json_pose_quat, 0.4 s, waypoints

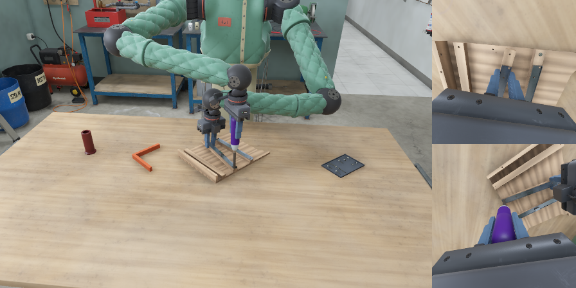R 778 49 179, 1 -1 -100, -86 -50 0, 34. L 636 -62 36, -2 -7 -100, -63 78 -5, 18. Base. Camera 1798 80 760, -85 -9 -53, -10 99 0
{"right": {"position": [0.778, 0.049, 0.179], "rotation": [0.004, 0.867, -0.498, 0.008], "gripper": 0.034}, "left": {"position": [0.636, -0.062, 0.036], "rotation": [0.019, 0.332, -0.943, 0.031], "gripper": 0.018}, "base": [0.000, 0.000, 0.000]}

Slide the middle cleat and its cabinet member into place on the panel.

{"right": {"position": [0.777, 0.049, 0.177], "rotation": [0.006, 0.867, -0.498, 0.010], "gripper": 0.000}, "left": {"position": [0.637, -0.063, 0.037], "rotation": [0.016, 0.334, -0.942, 0.032], "gripper": 0.000}}
